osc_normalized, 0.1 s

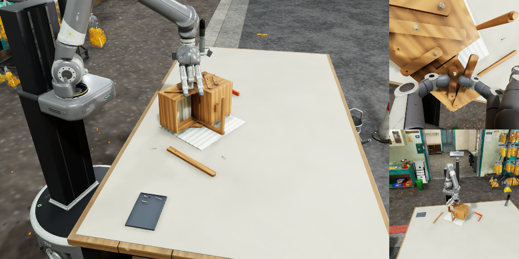R 504 231 190, 8 -11 -99, 61 -78 14, 16, tips 0 -21 158, 30 125 157, 0 18 160, -30 125 157. Base. Camera 1168 -934 855, -40 73 -55, 88 48 0

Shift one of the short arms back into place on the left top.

[0.000, 0.001, -0.004, 0.000, 0.000, 0.000, 0.79, 0.000, 0.000, 0.000, 0.000, 0.000, 0.000, 0.000, 0.000, 0.000, 0.000, 0.000, 0.000, 0.000, 0.000, 0.000]
